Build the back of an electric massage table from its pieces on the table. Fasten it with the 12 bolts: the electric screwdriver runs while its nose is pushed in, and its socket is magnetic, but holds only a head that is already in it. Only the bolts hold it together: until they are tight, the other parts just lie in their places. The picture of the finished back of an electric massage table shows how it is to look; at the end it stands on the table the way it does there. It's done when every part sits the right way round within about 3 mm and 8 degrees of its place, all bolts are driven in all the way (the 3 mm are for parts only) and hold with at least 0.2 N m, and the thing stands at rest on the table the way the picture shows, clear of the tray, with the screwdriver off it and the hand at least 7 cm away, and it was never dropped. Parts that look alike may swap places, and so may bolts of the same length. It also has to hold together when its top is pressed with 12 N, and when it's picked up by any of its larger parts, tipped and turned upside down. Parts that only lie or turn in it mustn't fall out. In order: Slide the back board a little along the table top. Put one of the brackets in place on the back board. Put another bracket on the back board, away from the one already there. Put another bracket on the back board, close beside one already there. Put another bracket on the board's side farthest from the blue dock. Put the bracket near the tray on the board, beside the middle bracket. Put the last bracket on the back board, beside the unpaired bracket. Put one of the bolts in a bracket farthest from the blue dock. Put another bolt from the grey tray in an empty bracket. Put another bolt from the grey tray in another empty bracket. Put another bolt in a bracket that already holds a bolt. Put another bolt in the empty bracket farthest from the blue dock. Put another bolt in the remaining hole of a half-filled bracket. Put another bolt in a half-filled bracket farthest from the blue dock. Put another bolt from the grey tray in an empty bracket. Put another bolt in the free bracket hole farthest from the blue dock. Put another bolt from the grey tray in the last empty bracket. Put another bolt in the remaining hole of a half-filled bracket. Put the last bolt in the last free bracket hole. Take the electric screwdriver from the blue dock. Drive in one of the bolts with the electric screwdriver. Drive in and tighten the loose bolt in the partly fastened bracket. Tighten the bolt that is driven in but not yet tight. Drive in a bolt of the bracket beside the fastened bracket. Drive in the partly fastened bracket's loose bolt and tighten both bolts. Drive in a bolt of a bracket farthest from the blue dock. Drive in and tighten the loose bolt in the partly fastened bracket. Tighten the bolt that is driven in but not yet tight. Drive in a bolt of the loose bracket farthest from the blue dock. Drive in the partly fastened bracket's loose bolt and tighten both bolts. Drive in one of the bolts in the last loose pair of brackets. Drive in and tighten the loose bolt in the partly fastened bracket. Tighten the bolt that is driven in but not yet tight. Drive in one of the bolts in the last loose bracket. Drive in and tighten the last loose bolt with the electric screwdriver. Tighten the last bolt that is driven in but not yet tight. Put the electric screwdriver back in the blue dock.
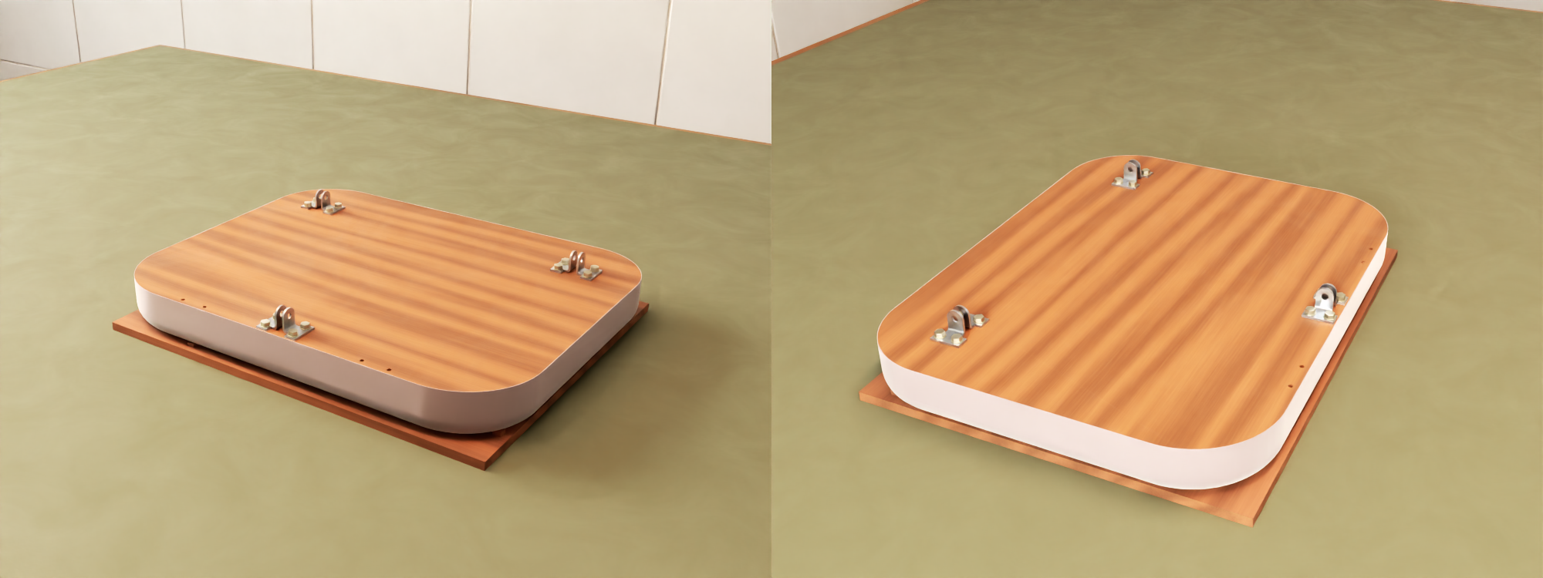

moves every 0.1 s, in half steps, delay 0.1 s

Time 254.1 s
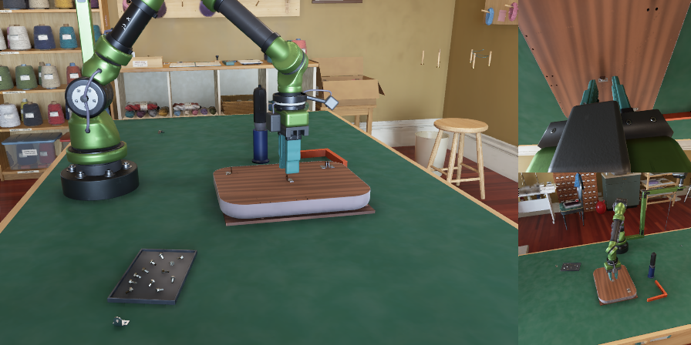C518 R515577490500600500473500596028e454476511

R503510497500508500500
R503510497500508500500
R501512496500506500500
R500512497500504500500
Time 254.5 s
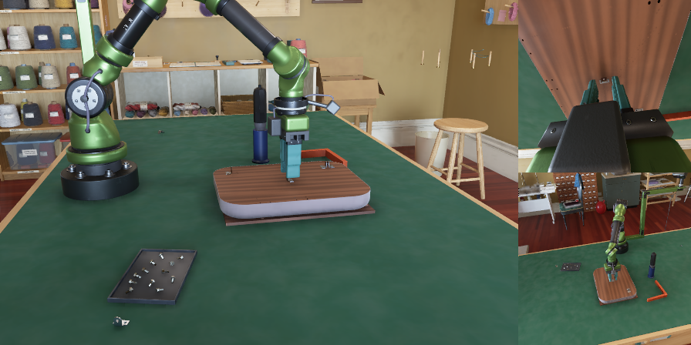C518 R516579490500600500478500598028e456477511

R500510497
R499510499
R500508500
R499506501
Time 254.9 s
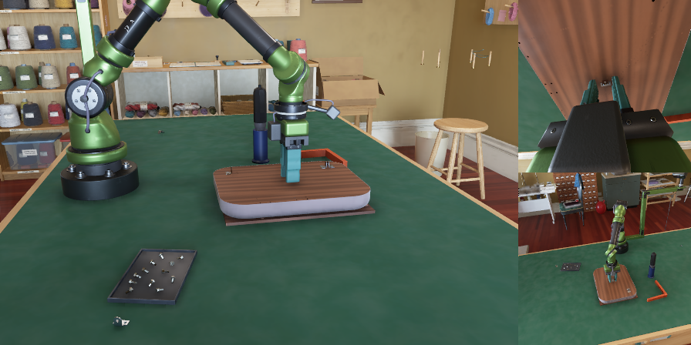C518 R516581489500600500479500598028e457478511

R500504503
hold
R500502500
R500502500
R500504500
hold
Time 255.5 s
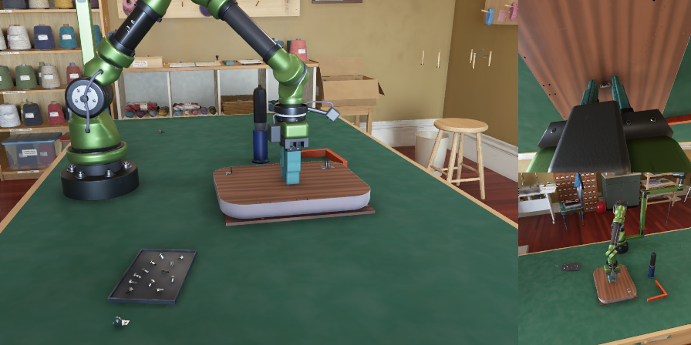C518 R516582490500600500479500598028e457478511

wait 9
R501502501500500500494
hold
hold
R500502500500500500494
R500502500500500500494
R500502500500500500494
